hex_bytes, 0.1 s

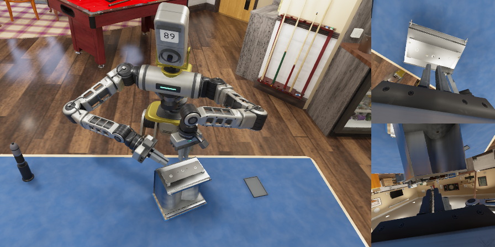R -1 778 692, 87 31 -37, 39 0 92, 6. L 69 731 685, -1 100 -1, -86 -1 -51, 13. Base. Camera 1759, 7 63 77, 99 -11 0

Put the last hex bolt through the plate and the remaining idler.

7E87FE864800800800FFA800800800800800800E13800800800
